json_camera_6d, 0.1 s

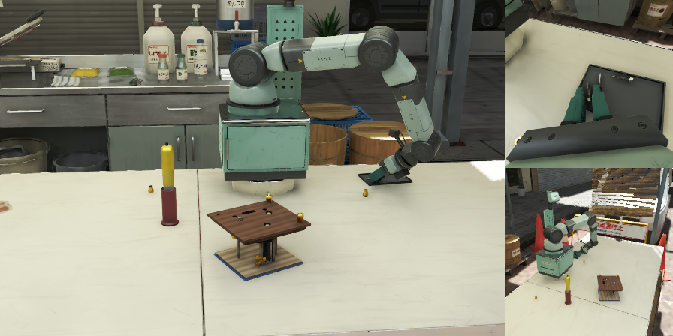R 389 27 1996, -50 42 76, 75 -22 62, 17. Camera 707, 1 -94 -33
{"arm": {"position": [0.389, 0.027, 1.996], "rotation": [-0.425, -0.882, 0.201, 0.753, -0.221, 0.620], "gripper": 0.017}}

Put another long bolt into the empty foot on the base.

{"arm": {"position": [0.389, 0.027, 1.996], "rotation": [-0.425, -0.882, 0.201, 0.753, -0.221, 0.620], "gripper": 0.000}}
